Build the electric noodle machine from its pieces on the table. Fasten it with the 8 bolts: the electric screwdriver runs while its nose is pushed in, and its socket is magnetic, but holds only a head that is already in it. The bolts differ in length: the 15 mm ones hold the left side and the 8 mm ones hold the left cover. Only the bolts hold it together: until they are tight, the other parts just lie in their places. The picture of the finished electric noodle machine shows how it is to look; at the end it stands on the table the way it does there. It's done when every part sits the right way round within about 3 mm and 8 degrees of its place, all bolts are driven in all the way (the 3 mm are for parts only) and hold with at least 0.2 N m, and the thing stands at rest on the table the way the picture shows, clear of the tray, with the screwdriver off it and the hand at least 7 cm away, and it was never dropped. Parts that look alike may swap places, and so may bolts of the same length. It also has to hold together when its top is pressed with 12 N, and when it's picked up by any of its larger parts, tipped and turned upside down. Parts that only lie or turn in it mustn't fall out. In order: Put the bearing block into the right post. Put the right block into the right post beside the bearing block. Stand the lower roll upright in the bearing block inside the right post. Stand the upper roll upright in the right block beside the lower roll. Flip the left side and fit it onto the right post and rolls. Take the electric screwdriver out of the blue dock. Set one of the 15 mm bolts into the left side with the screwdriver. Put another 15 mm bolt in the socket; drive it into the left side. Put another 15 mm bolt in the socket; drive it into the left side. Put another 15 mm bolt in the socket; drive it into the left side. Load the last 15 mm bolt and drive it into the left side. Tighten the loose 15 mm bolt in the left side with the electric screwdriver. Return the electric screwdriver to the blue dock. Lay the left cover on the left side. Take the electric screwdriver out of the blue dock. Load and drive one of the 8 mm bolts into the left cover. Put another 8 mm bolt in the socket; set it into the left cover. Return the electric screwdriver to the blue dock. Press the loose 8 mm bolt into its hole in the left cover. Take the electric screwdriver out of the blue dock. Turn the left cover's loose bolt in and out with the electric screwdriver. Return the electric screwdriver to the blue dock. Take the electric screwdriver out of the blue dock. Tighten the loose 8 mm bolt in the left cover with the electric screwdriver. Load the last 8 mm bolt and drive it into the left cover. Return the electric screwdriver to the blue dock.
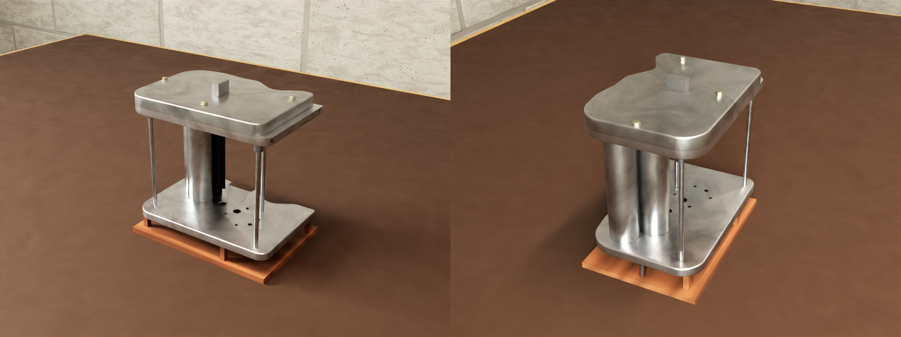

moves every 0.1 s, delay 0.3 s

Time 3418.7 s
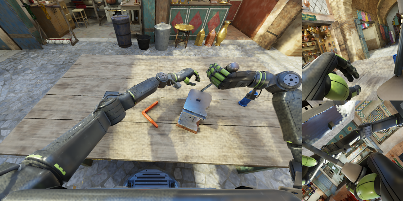C550 R564566347443494582419521445000t515542623i521549624m505542622r488547622l473548608e620594256 L567603372575566505445567450013t515467625i524440626m506439625r490459566l479461559e464582306 E500550

hold
R499497498
R499496497
hold
R499497498
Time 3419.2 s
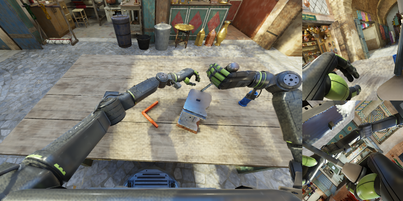C550 R564566347443494582419521445000t515542623i521549624m505542622r488547622l473548608e620594256 L567603372575566505445567450013t515467625i524440626m506439625r490459566l479461559e464582306 E500550

Rt504525488
hold
hold
Rt504525489
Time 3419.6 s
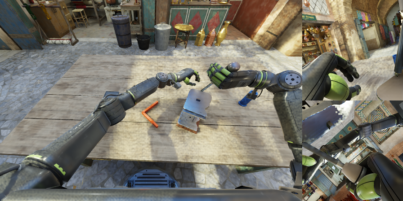C550 R560567346444494583418521446000t515542623i521549624m505542622r488547622l473548608e616595255 L564604372575566504444567450013t515467625i524440626m506439625r490459566l479461559e460583307 E500550

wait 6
R499497498
R499496498l499501500
hold
hold
Rl501500500
Rl501500500
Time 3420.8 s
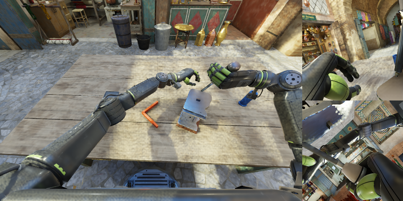C550 R561567346444494583418521446000t515542623i521549624m505542622r488547622l473549608e616595255 L564604372575566504444567450013t515467625i524440626m506439625r490459566l479461559e460583307 E500550

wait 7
R499497498
hold
R499497498
hold
hold
